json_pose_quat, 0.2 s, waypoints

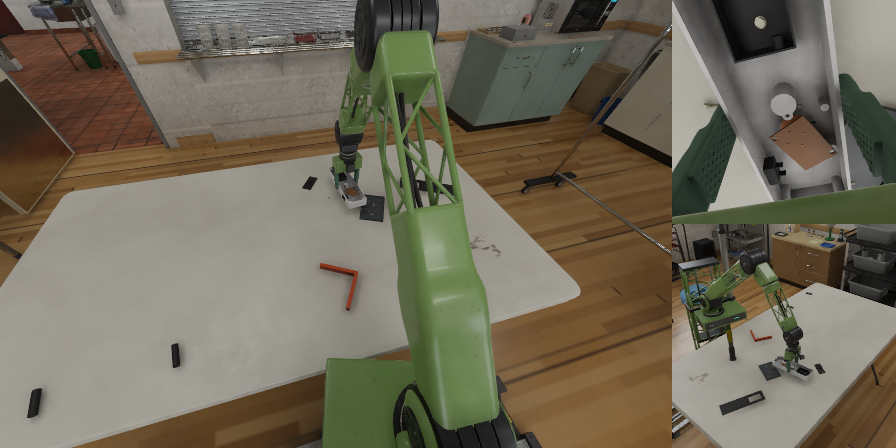R 878 182 50, 0 0 -100, 38 -93 0, 76. Base. Head 2 48. Camera 19 197 746, 67 2 -74, 3 -100 0
{"arm": {"position": [0.878, 0.182, 0.050], "rotation": [0.001, -0.981, -0.192, -0.002], "gripper": 0.076}, "base": [0.000, 0.000, 0.000], "head": [0.034, 0.836]}

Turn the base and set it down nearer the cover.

{"arm": {"position": [0.893, 0.171, 0.053], "rotation": [0.001, -0.963, -0.269, -0.002], "gripper": 0.069}}
